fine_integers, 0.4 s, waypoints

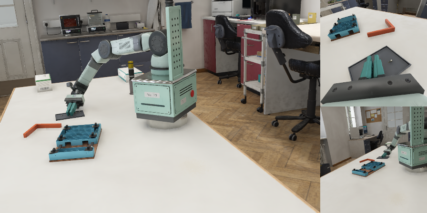R 532 92 781, -32 85 -42, 93 35 -1, 8. Camera -783 1411 1347, 48 -83 -30, -87 -48 -6
53231,9194,78080,-11900,-17172,-7519,846

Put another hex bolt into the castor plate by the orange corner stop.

53205,9176,77995,-11918,-17192,-7498,1
